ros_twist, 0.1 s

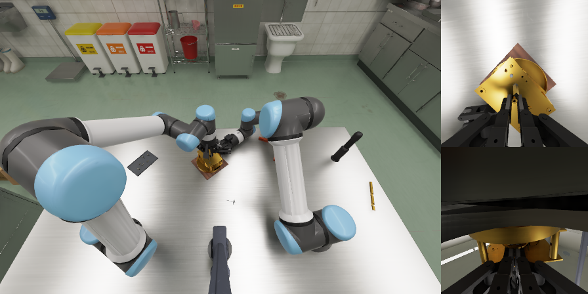R 464 21 70, -63 78 2, -77 -63 7, 1. L 427 47 112, 0 -1 -100, 11 99 -1, 9. Camera -86 -1 856, 60 -1 -80, -2 -100 0

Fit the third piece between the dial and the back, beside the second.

right_twist: {linear: {x: -0.001, y: -0.012, z: 0.000}, angular: {x: 0.09, y: -0.16, z: 0.08}}
right_gripper: {position: 0.000}
left_twist: {linear: {x: 0.000, y: 0.000, z: 0.000}, angular: {x: 0.00, y: 0.00, z: 0.00}}
left_gripper: {position: 0.000}
